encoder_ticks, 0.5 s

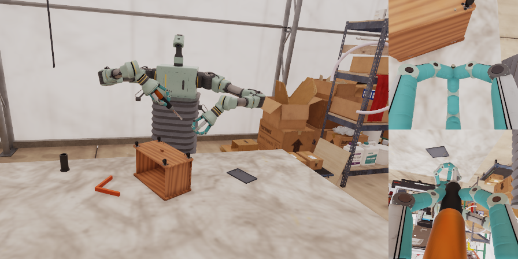R joints 92 27 -75 83 -83 90 31, 514 12 396, -19 69 -70, -98 -6 21, 22, tips 0 -21 144, 16 8 144, -16 10 144. L joints 66 63 -71 116 -100 58 -95, 483 174 234, 25 -67 -70, -63 -66 40, 0, tips 0 8 132, 7 -4 132, -7 -4 132. Torso joints 401. Base. Camera 1869 270 705, -95 -7 -31, -9 99 6
3095,2354,1199,2988,1106,3069,2405,22,0,-21,144,16,8,144,-16,10,144,2803,2761,1236,3366,914,2707,969,0,0,8,132,7,-4,132,-7,-4,132,401,0,0,2048

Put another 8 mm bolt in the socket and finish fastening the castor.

3095,2354,1199,2989,1107,3069,2406,8,0,7,128,-17,-10,116,16,-11,116,2787,2733,1269,3429,898,2627,967,0,0,4,130,2,-2,129,-3,-1,129,402,0,0,2048
